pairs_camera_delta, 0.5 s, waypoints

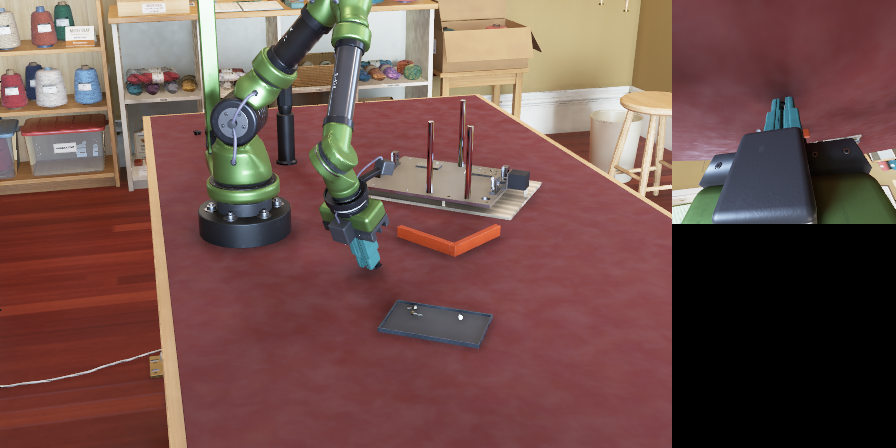R 53 56 1460, 26 71 65, -81 -21 55, 6. Camera 617, -1 -93 -37

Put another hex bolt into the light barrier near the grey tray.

position x=+0 y=+3 z=+1 rotation rx=+0.0 ry=+0.0 rz=-0.1 grip=-1
